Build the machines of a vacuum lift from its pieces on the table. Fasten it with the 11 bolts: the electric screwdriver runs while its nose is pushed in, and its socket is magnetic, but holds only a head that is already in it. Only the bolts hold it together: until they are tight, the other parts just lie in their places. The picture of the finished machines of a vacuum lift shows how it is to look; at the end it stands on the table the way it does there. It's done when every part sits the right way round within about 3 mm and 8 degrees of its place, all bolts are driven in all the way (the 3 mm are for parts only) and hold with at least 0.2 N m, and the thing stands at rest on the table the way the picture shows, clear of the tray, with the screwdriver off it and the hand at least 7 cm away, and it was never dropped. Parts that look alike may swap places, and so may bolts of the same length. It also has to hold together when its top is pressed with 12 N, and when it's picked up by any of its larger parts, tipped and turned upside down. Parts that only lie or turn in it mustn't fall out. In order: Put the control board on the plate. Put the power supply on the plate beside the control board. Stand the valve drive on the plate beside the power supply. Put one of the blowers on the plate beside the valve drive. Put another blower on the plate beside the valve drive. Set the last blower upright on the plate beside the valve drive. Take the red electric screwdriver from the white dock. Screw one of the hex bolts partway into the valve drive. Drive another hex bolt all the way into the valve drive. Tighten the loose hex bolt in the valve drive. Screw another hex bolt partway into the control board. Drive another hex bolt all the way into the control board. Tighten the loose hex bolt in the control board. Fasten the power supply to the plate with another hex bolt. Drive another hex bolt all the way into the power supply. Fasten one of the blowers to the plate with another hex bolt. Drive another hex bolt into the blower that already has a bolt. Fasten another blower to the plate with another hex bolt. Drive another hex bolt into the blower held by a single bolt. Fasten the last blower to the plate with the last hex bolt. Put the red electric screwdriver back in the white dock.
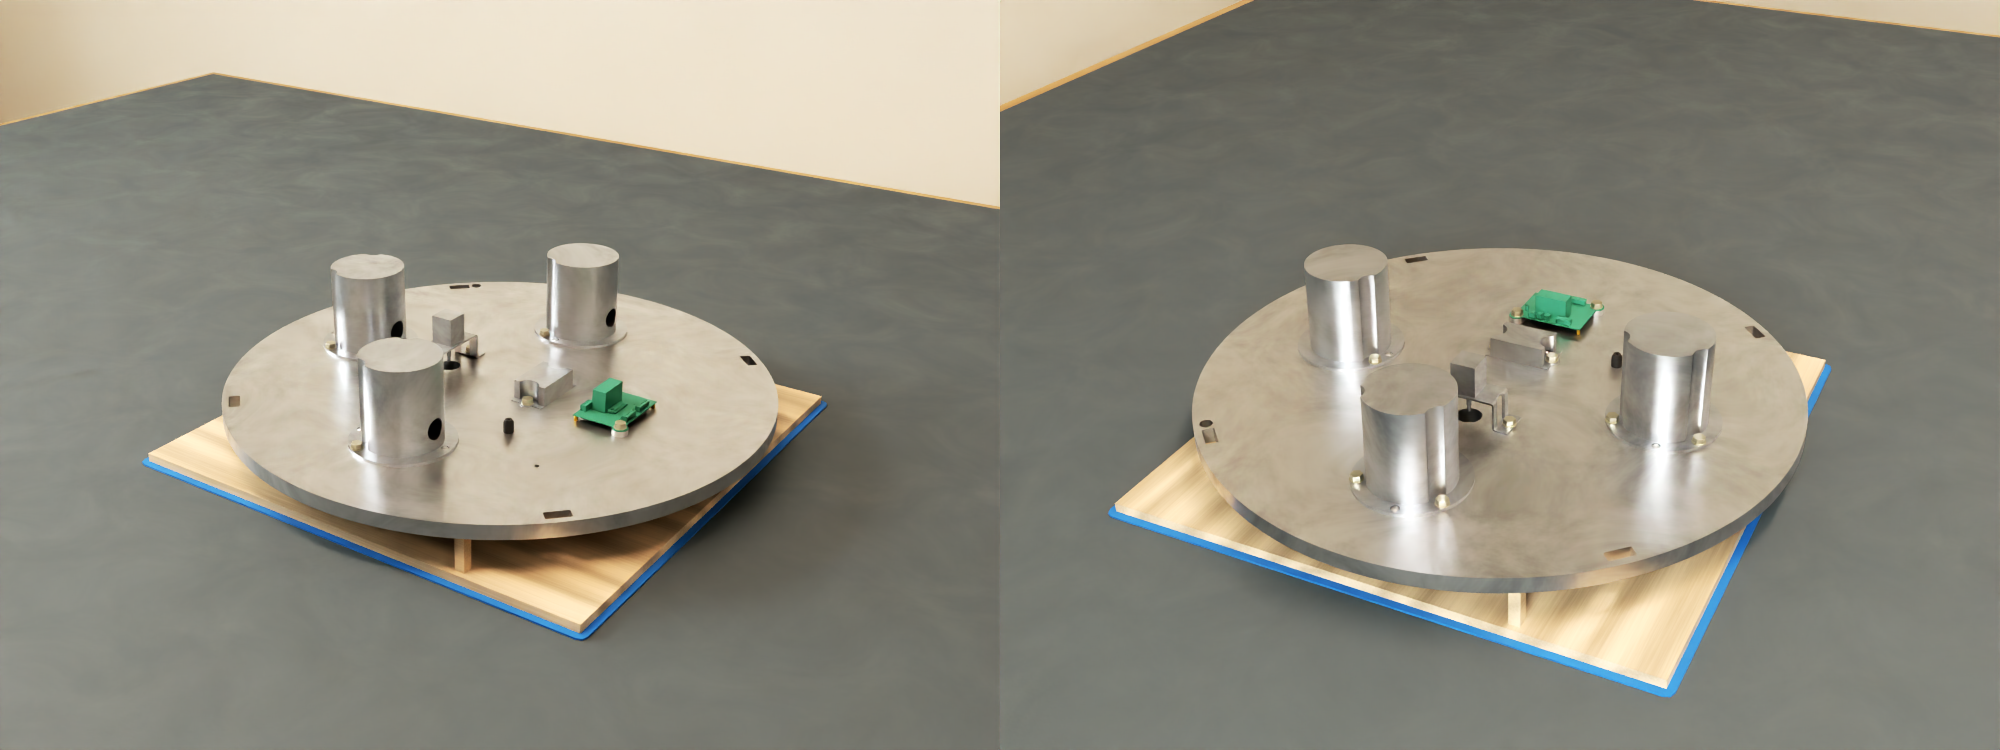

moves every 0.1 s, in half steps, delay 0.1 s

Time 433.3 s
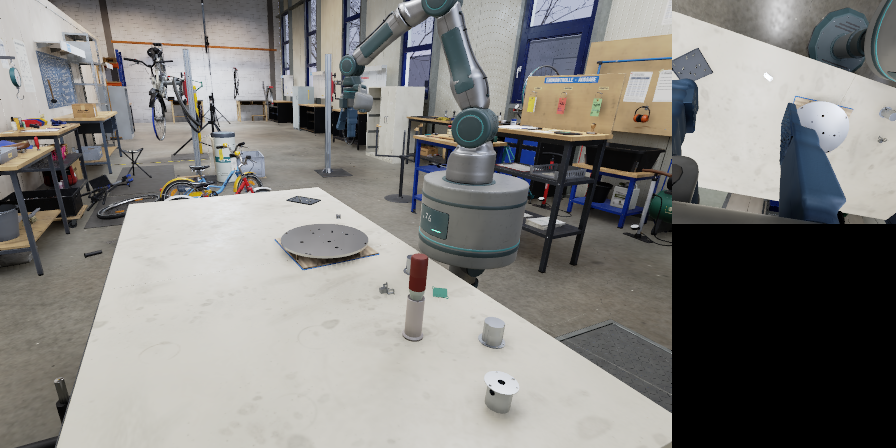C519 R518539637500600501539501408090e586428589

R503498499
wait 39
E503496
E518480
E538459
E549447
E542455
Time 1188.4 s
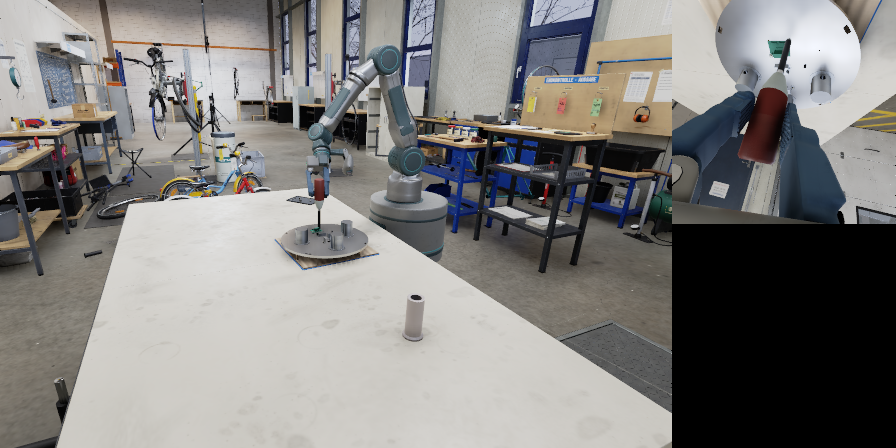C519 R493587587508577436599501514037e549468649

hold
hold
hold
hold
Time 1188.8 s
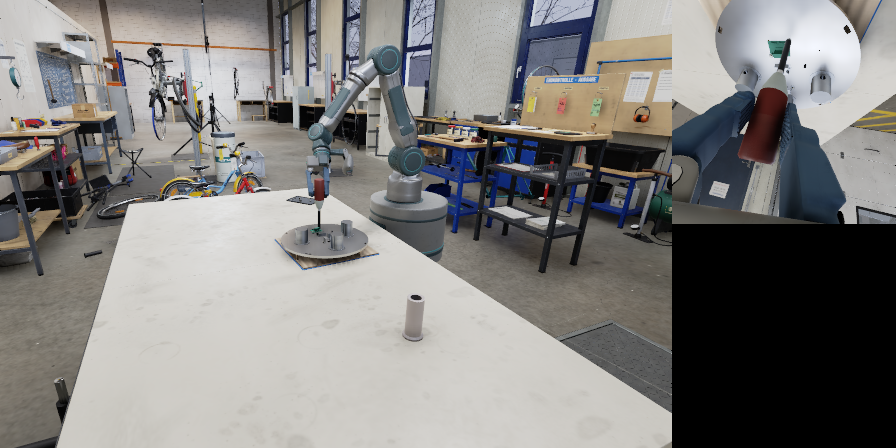C519 R493587587508577436599501513037e549468649

hold
hold
hold
hold
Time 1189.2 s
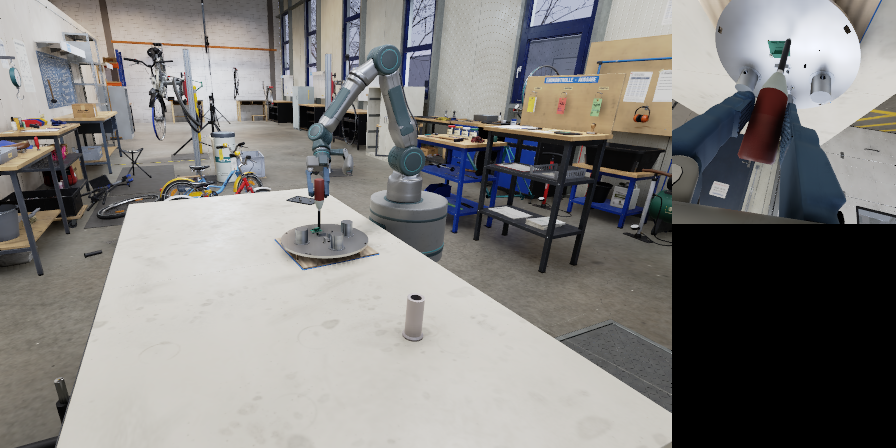C519 R493587587508577436599501513037e549468649

hold
hold
hold
hold
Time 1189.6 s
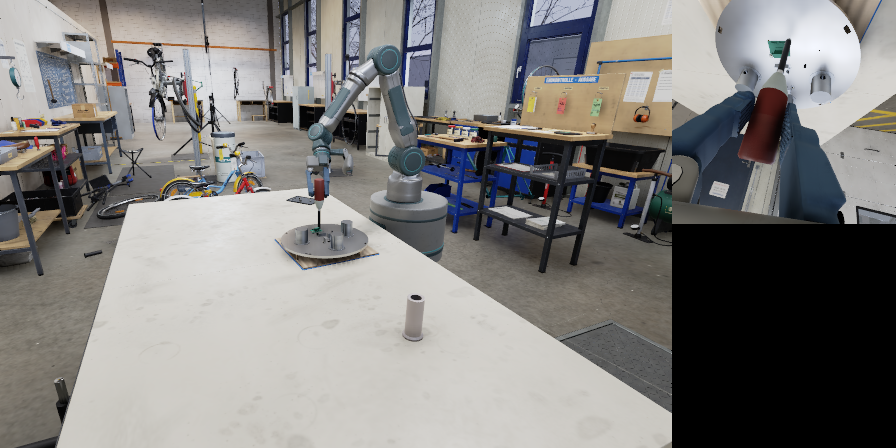C519 R493587587508577436599501513037e549468649

hold
hold
hold
R502502500
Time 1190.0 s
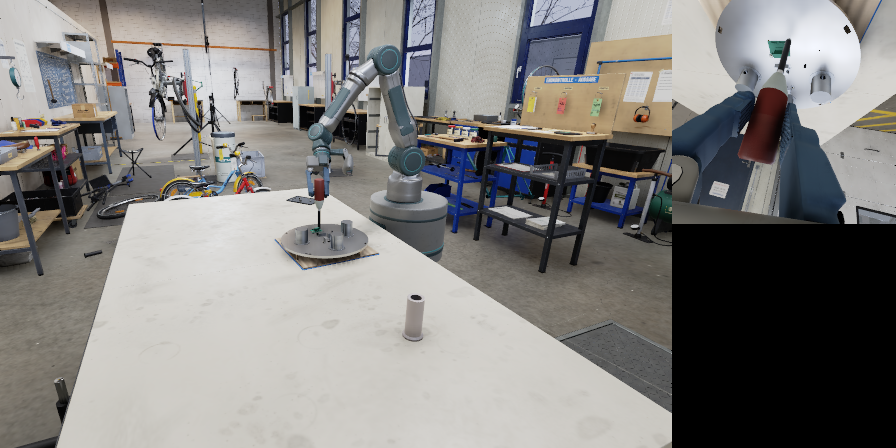C519 R493587587508577436599501513037e549468649

R502496500
R502490500
R504484501
R504478503
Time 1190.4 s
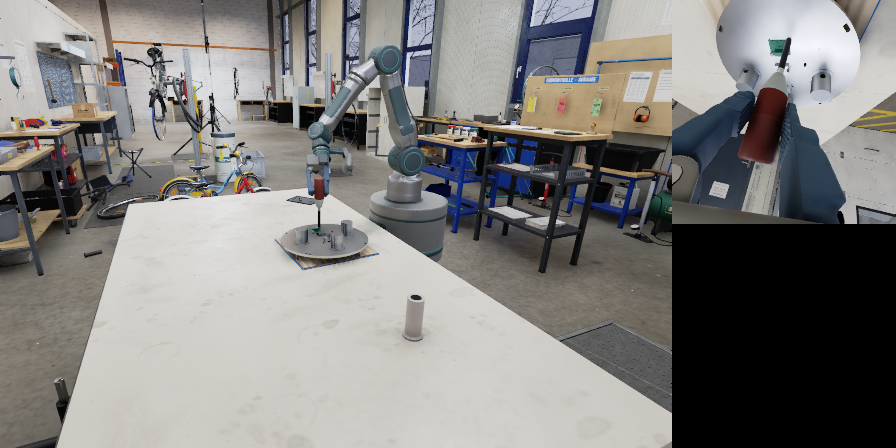C519 R493586587508577436599500513037e550468649

R507470507
R507474507
R503484504
hold
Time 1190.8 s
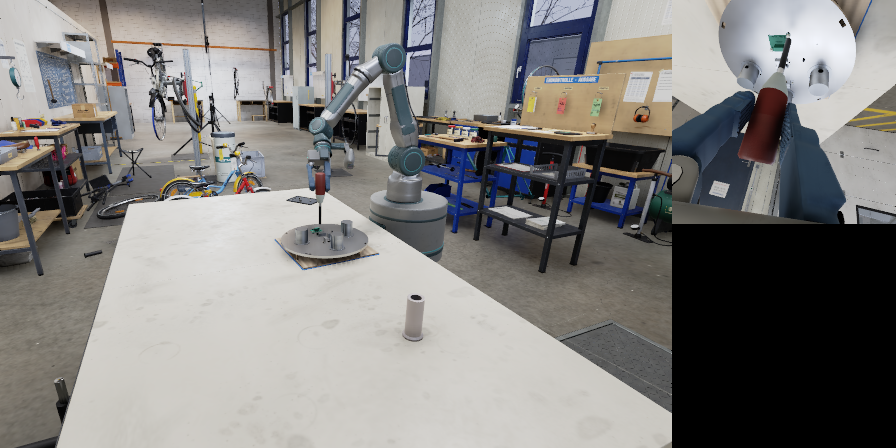C519 R494582588508577437599501513037e554466650

hold
hold
hold
R502496500
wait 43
R502492502
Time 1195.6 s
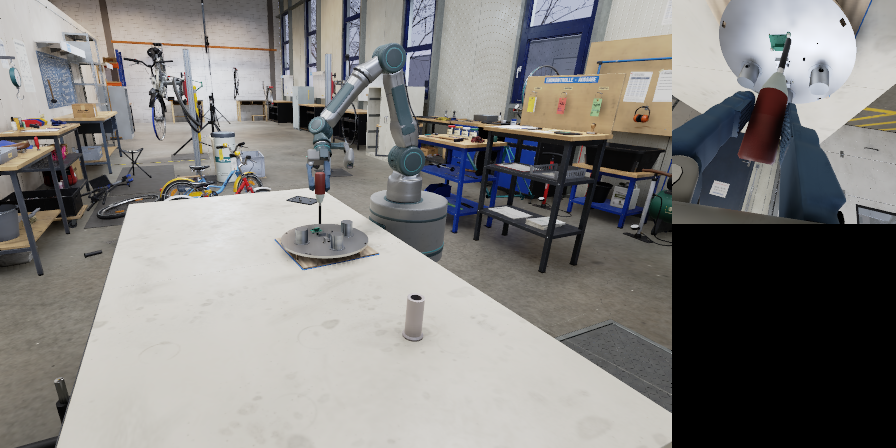C519 R494581588508577437599500513037e554466650

R502480502
R495470493
R483466474500496500500
R474476456500492500500
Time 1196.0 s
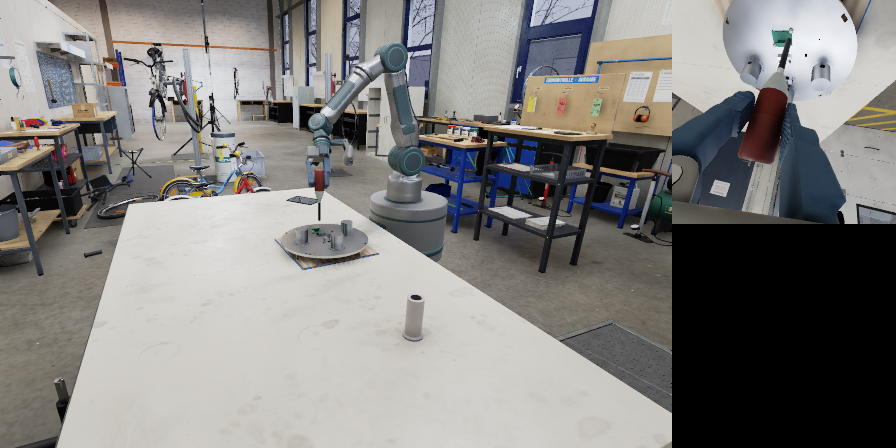C519 R493578587508577437599500513037e556466651

R473500450500490500500
R480518458498492502500
R493524481498496502500
R500518498
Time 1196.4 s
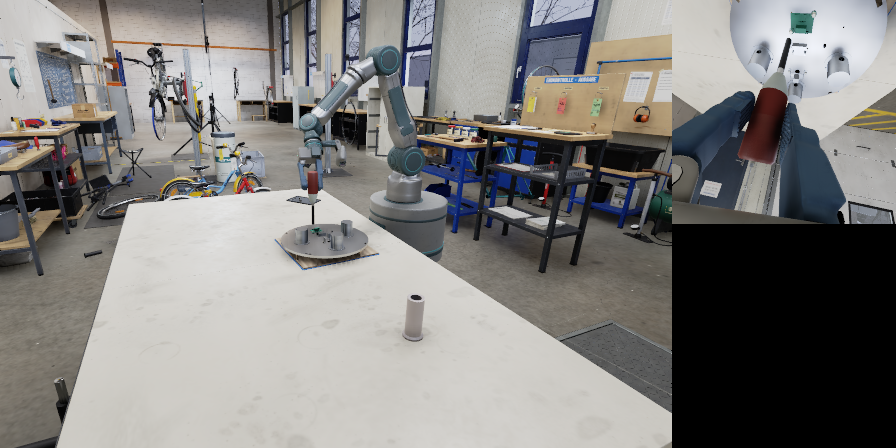C519 R487579577513577437598500520037e548469646

R503508505
hold
hold
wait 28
R502500502
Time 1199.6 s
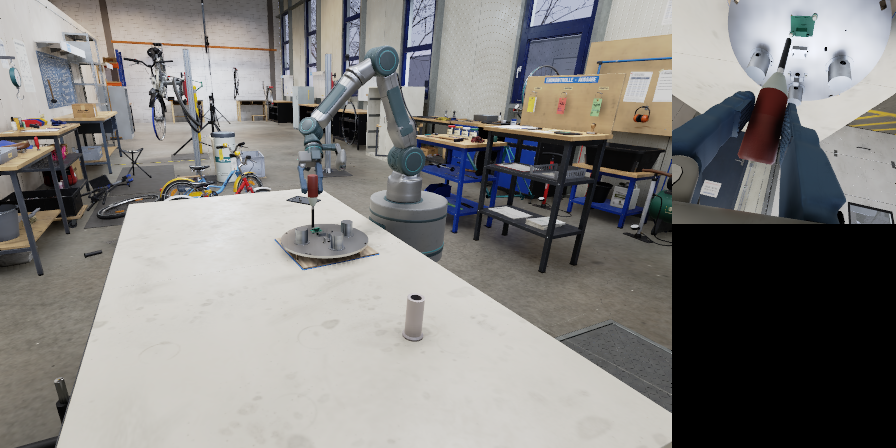C519 R488581578512577437598500519037e546469645

R502504500
R502508500
R502510500
R502510502
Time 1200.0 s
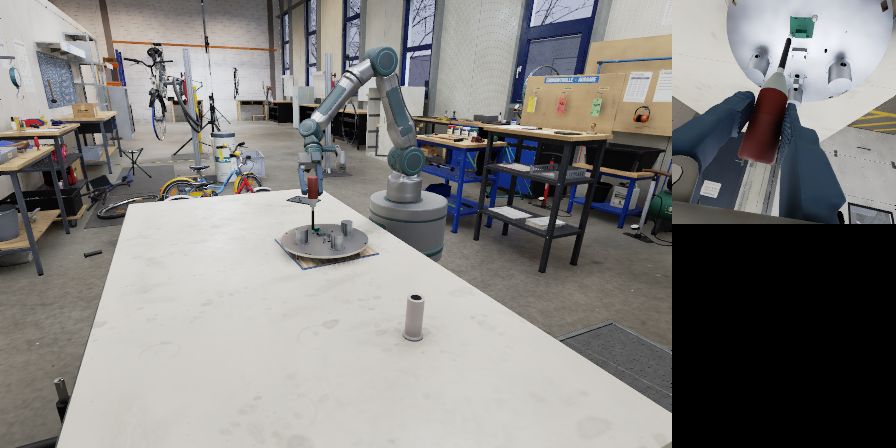C519 R488583577512577437598500519037e545470645

R502506502
R502502500
R500500500
hold
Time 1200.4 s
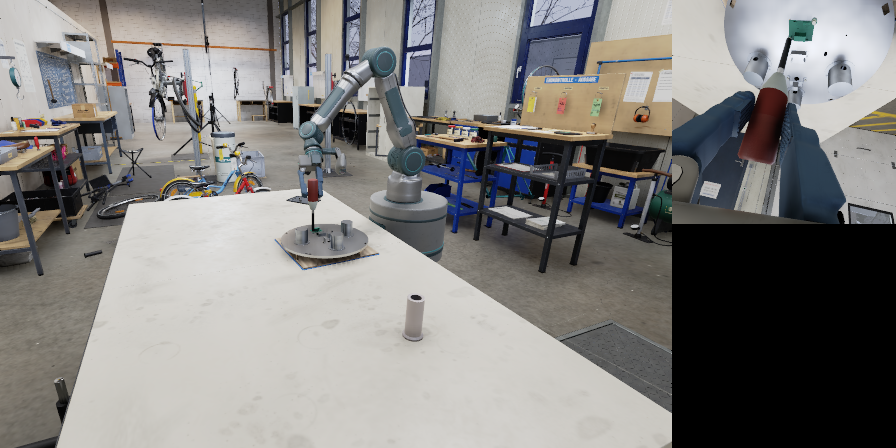C519 R488585577512577437598500519037e544470644

R502498502
R502500502
R500498500
R502496500
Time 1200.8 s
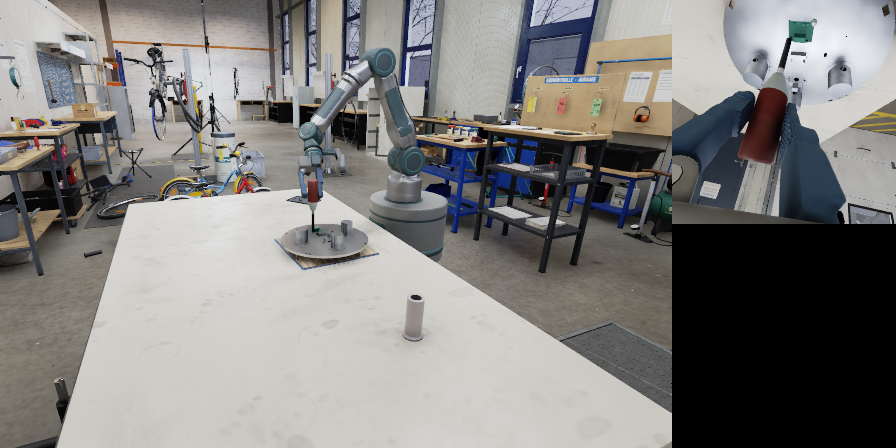C519 R488586577512577437598500519037e543470644

R504496501
R506496501
hold
R504496503
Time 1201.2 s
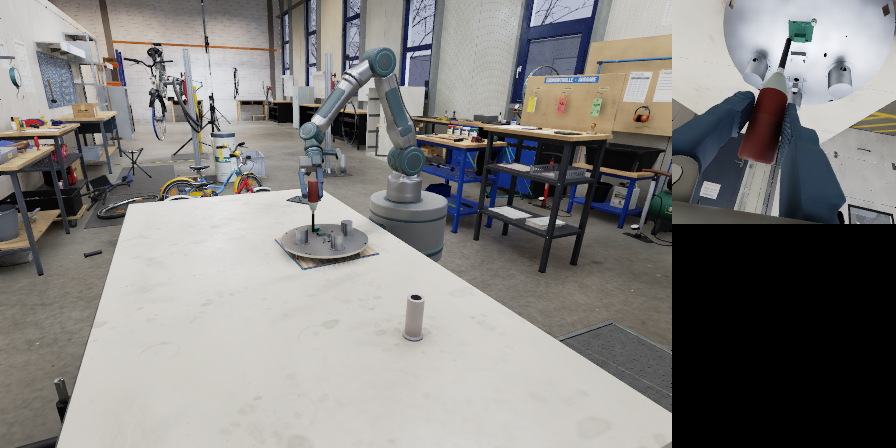C519 R488586577512577437598501519037e544470644

R501496504
hold
R499496504
R500496502
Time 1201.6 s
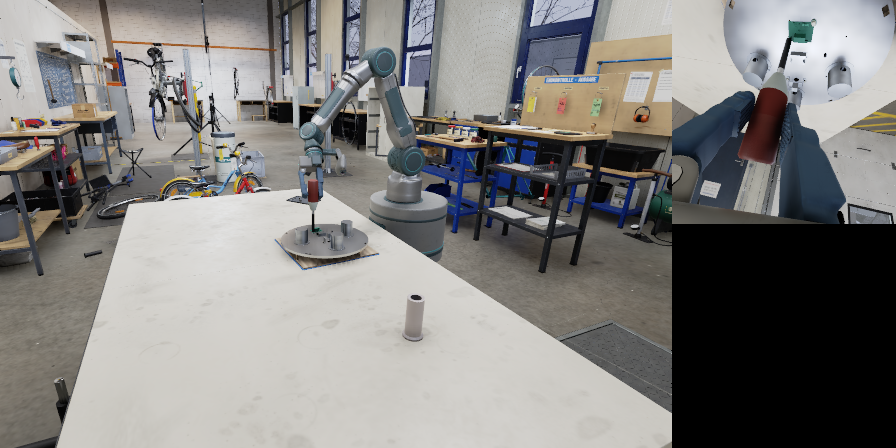C519 R488586578512577437598501520037e544470644

R502496500
hold
hold
hold
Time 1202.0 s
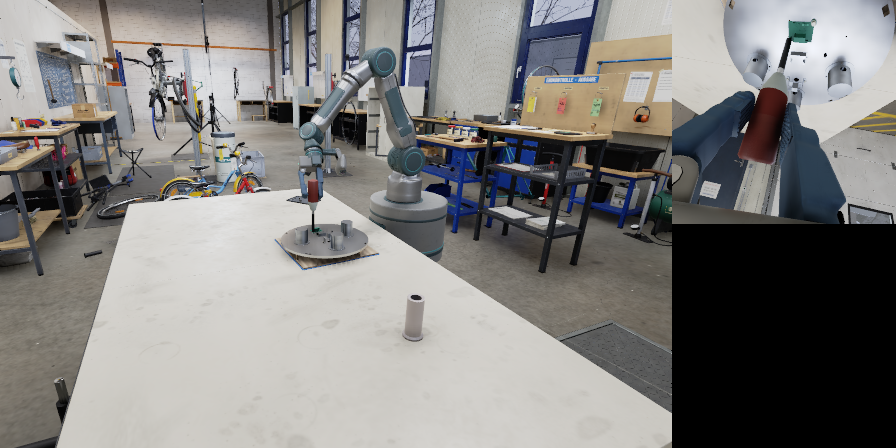C519 R488586577512577437598501519037e544470644

hold
hold
hold
hold
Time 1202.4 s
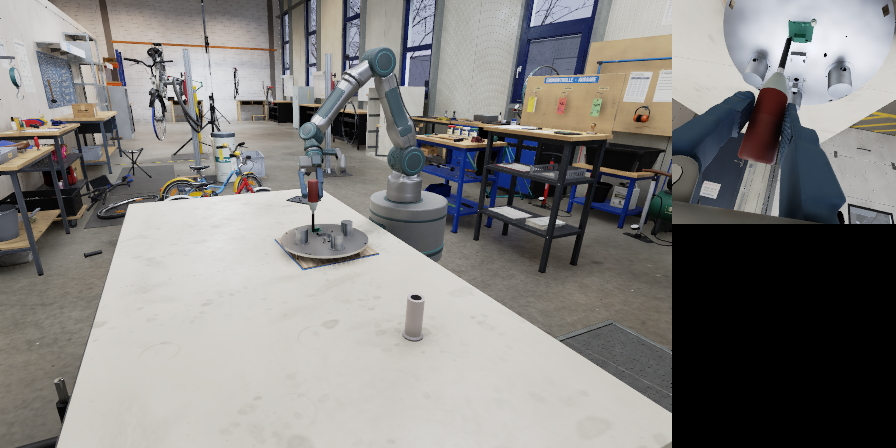C519 R488586577512577437598501519037e544470644

hold
hold
hold
hold
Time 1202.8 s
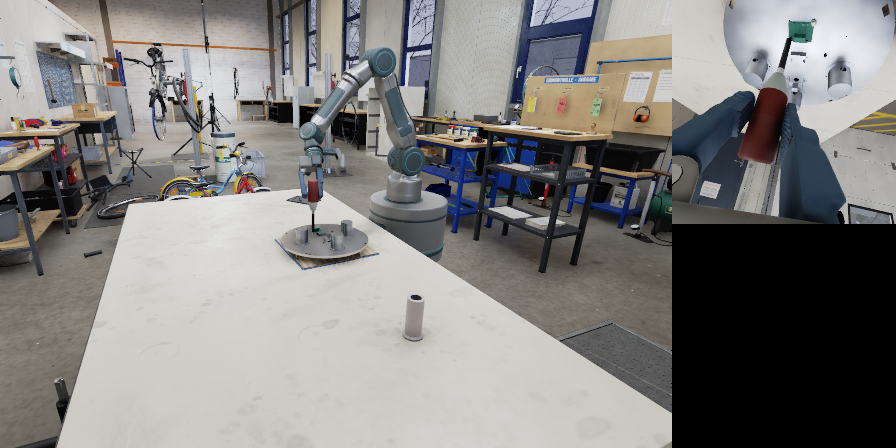C519 R488586577512577437598501519037e544470644

hold
hold
hold
R502498500
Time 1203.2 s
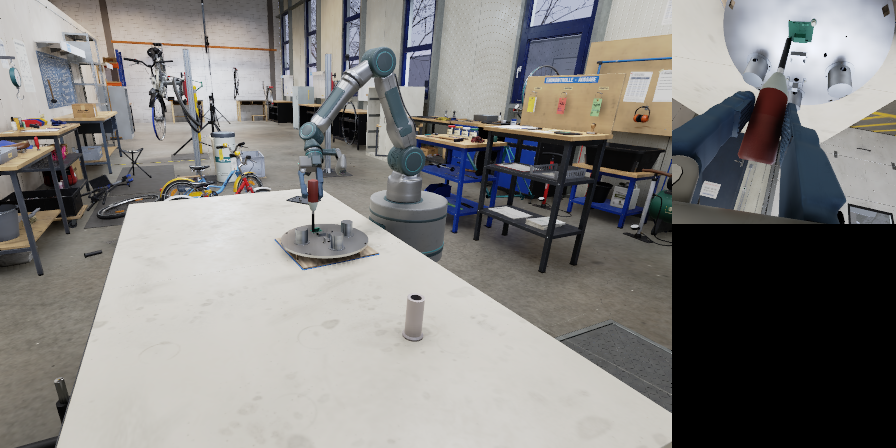C519 R488586577512577437598501519037e544470644

R502500502
R502502502
R500504502
R500508500
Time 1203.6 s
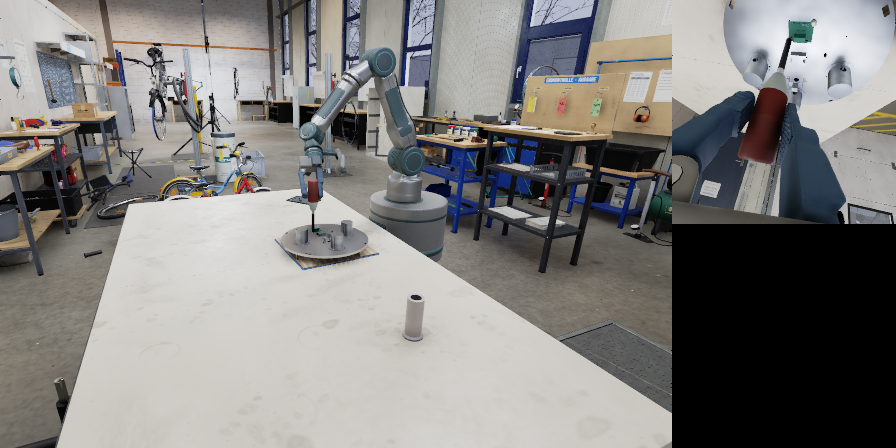C519 R488586578512577437598501519037e544470644

hold
R502506500
hold
hold
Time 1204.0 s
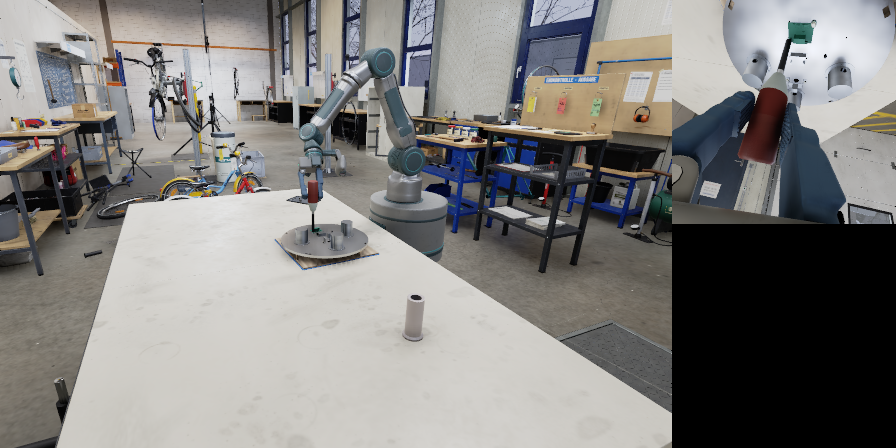C519 R488587578512577437598500519037e543471644

hold
hold
R502506500
hold
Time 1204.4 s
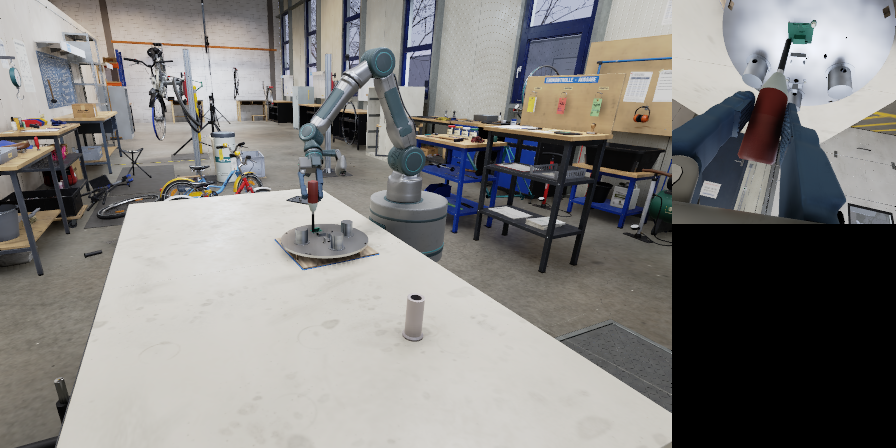C519 R488587578512577437598500519037e543471644

R502506500
R502506500
hold
hold
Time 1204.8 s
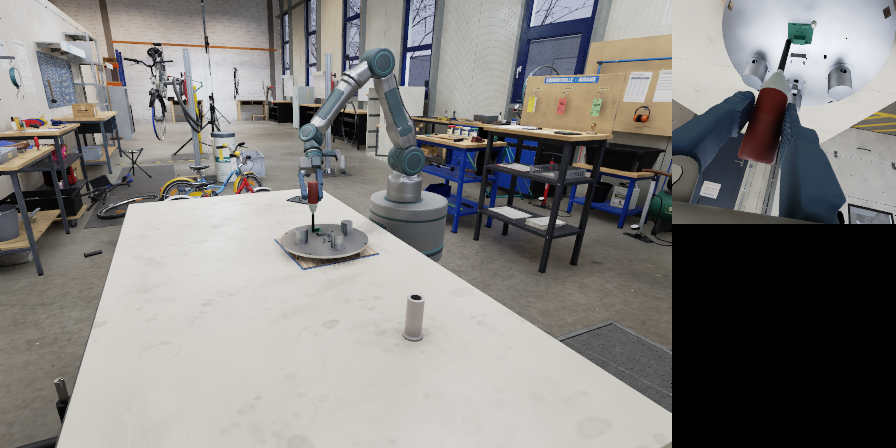C519 R488587578512577437598500520037e543471644

hold
hold
hold
hold
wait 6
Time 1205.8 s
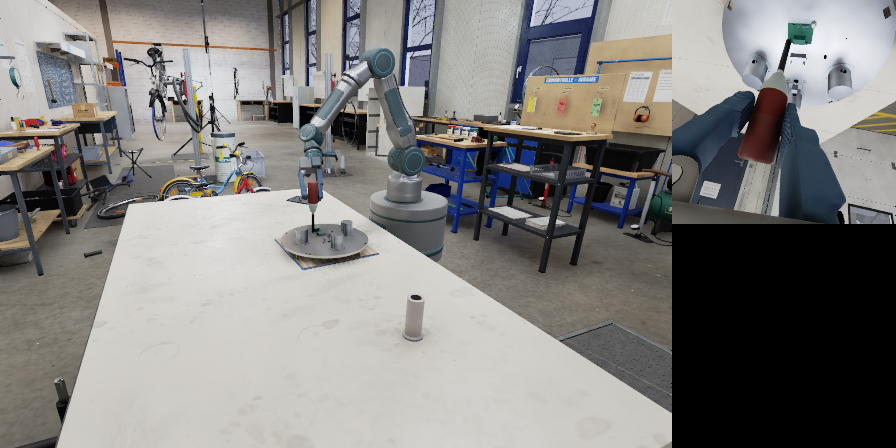C519 R488587578512577437598500519037e542471644

hold
hold
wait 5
R502504500
R502498500
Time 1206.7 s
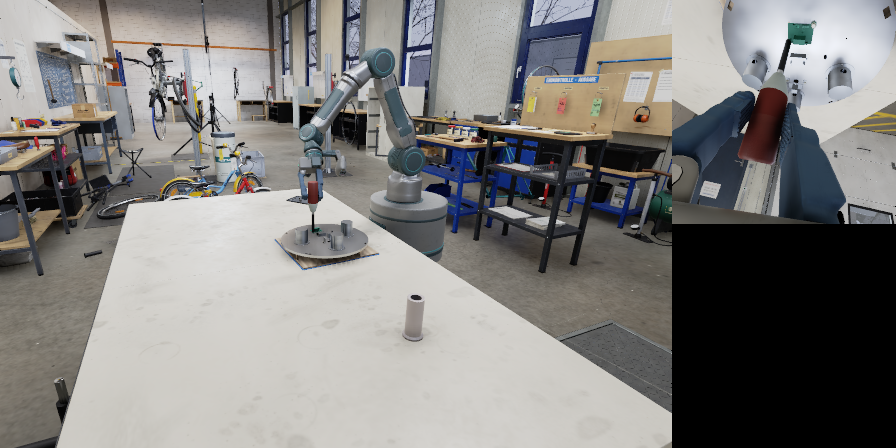C519 R488587578512577437598500519037e543471644

R502492500
R502484502
R500478502
R500470498
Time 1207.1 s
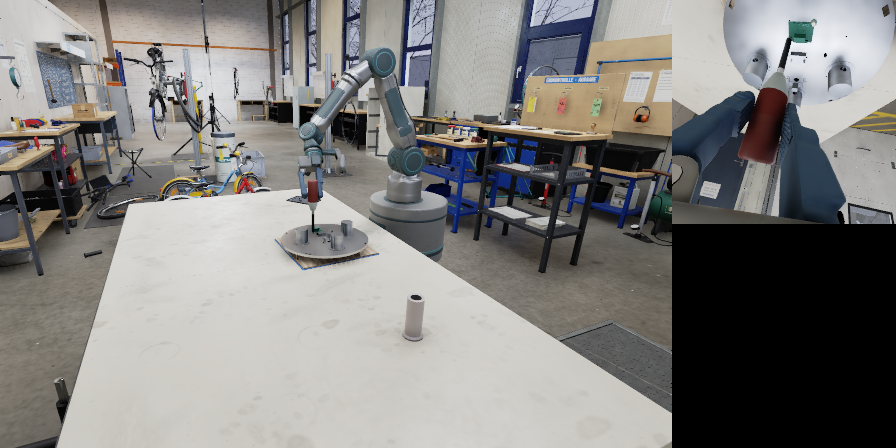C519 R488585577512577437598500519037e543471644

R501472496
R501482496
hold
hold
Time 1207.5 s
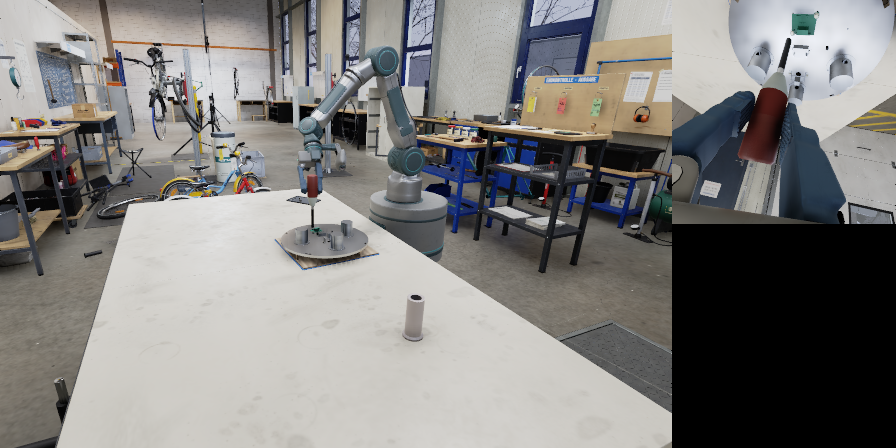C519 R487581577512577437598500519037e546469645

hold
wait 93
R502488502
R500472502
R499462516500504500500
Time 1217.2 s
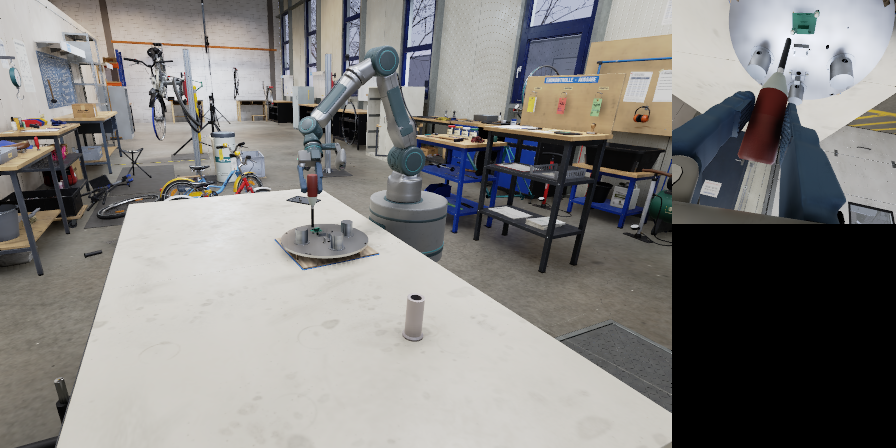C519 R487580577512577437598500519037e546469645

R494462550500512500500
R491472582500520502500
R489486599500524502500
R488496603500526500500
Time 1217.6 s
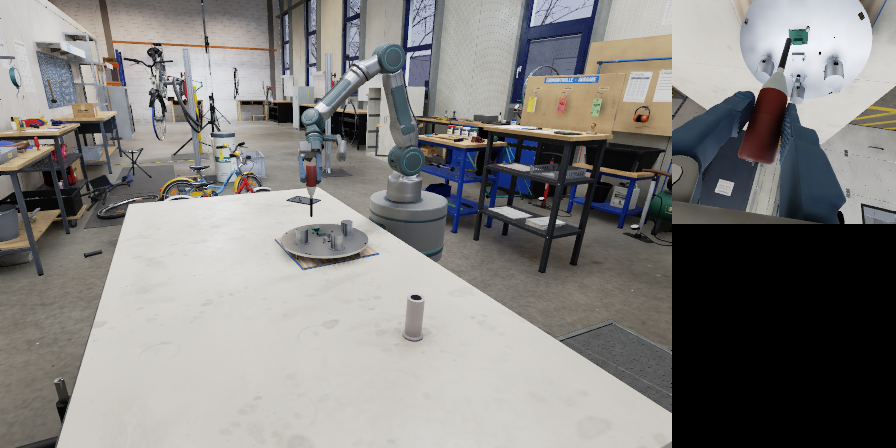C519 R486574589505577436600501509037e554467650

R486498607500526498500
R486498610502526500500
R485498612502528500500
R487498611502528500500
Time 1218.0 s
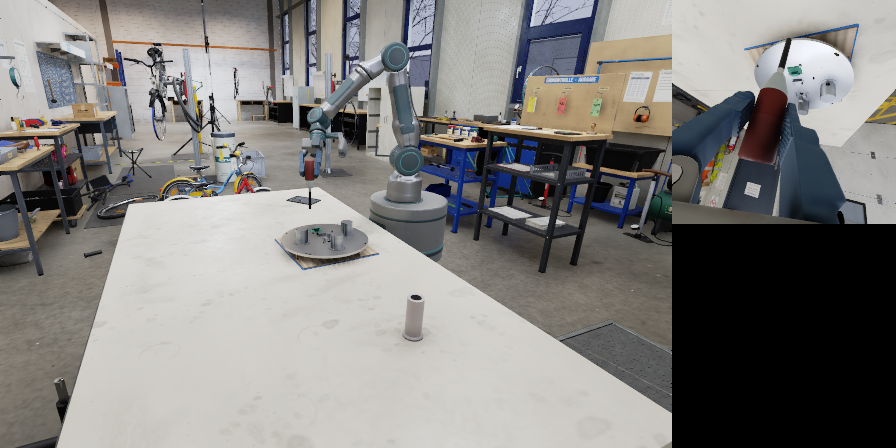C519 R482574612493576436599500489037e560465657

R489500612502526500500
R489502614502526502500
R490500615502528500500
R489496615502528499500
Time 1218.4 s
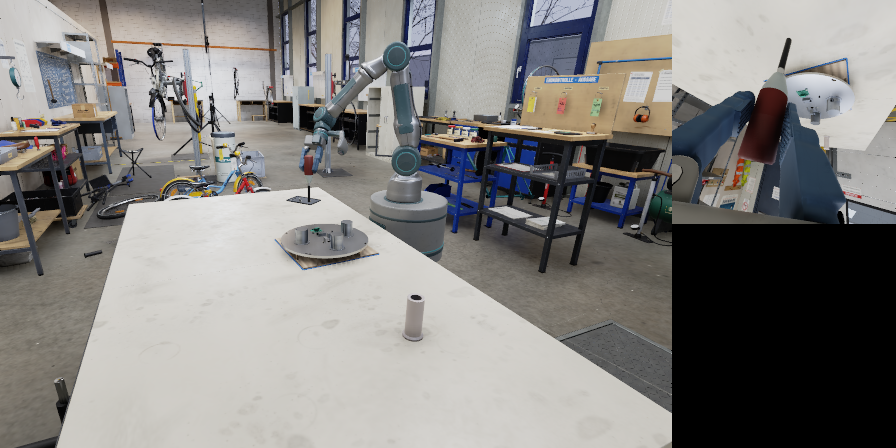C519 R480574636480576438595500470037e564464661

R489496614502526499500
R489498610503526501500
R489498609503528501500
R490496607502528499500
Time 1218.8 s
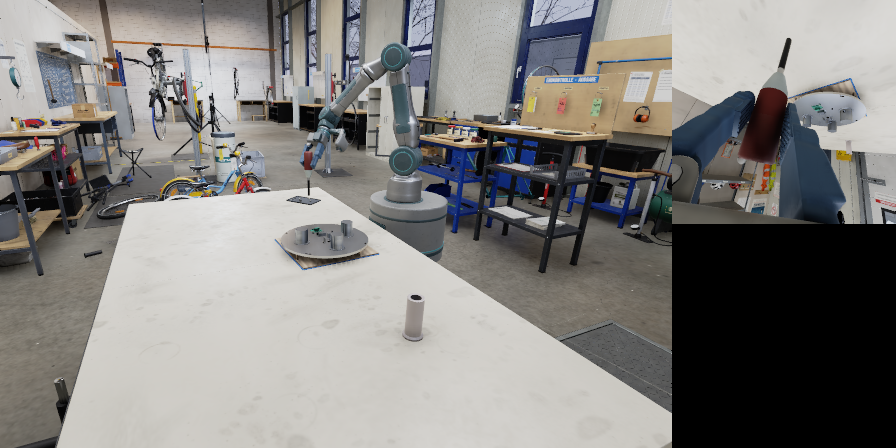C519 R477574660469577444588500452037e564464665

R488496607500528500500
R487496607501526502500
R487496607503526500500
R487496608503528500500
